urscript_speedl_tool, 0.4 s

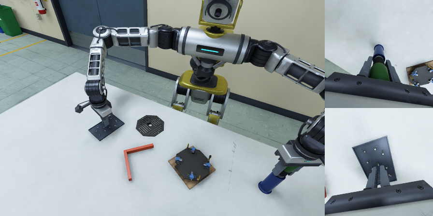R -255 624 559, 2 100 3, -71 0 70, 9. L 421 523 269, 0 100 -1, -100 0 -2, 36. Base. Camera 658, 3 68 73, 100 -4 0

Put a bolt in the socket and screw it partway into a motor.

speedl(in_tool([0.000, -0.001, 0.043, 0.00, 0.00, 0.00]), a=5) # right
rq_move(233) # right
speedl(in_tool([0.000, 0.000, 0.000, 0.00, 0.00, 0.00]), a=5) # left
rq_move(194) # left
set_base([0.000, 0.000, 0.000])
